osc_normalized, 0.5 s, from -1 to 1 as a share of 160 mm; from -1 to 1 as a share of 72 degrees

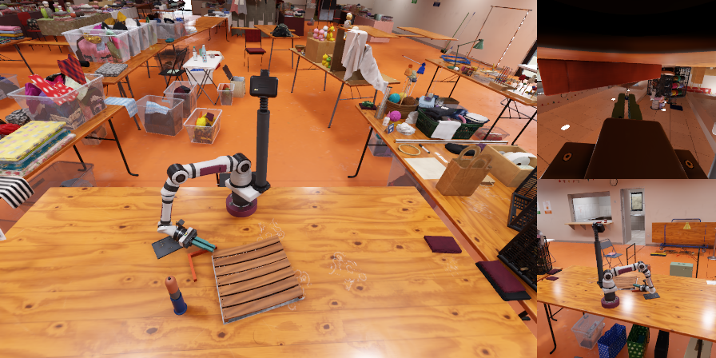R 311 138 62, -34 94 -9, -94 -33 7, 6. Camera 667 728 979, -61 -50 -62, -66 75 5

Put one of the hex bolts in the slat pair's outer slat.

[0.002, -0.002, 0.029, -0.003, -0.007, -0.001, 0.99]
